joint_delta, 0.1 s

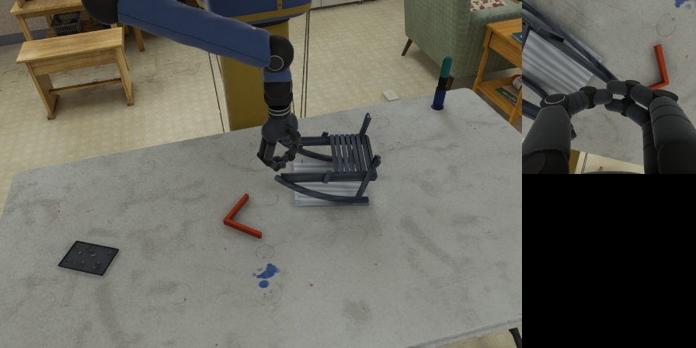R joints 90 28 -109 101 -71 -5 -126, 734 -96 161, 3 -1 -100, 32 -95 1, 0, tips 0 -6 157, 15 6 159, -15 4 158. Torso joints 837. Base. Camera 1738 -322 1038, -74 12 -66, 22 97 -7

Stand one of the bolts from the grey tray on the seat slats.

R496454507491496503487500t500503498i500498499m500498499 B500500500
